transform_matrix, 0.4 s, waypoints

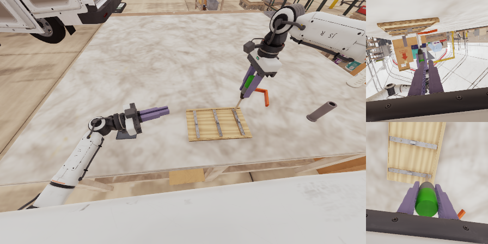R 536 -332 159, 1 2 -100, 100 -2 1, 37. L 491 30 126, 26 -96 -6, 96 26 1, 8. Base. Camera 141 -7 536, 56 -6 -82, -11 -99 0
right matrix: 0.016 1.000 0.007 0.536 1.000 -0.016 0.024 -0.332 0.025 0.006 -1.000 0.159; gripper: 0.037
left matrix: -0.009 0.964 0.264 0.491 0.065 0.265 -0.962 0.030 -0.998 0.008 -0.065 0.126; gripper: 0.008
base: 0.000 0.000 0.000

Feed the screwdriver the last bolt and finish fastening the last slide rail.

right matrix: 0.015 1.000 0.002 0.535 1.000 -0.015 0.023 -0.332 0.023 0.001 -1.000 0.154; gripper: 0.027
left matrix: -0.010 0.964 0.264 0.491 0.065 0.264 -0.962 0.030 -0.998 0.008 -0.065 0.125; gripper: 0.009
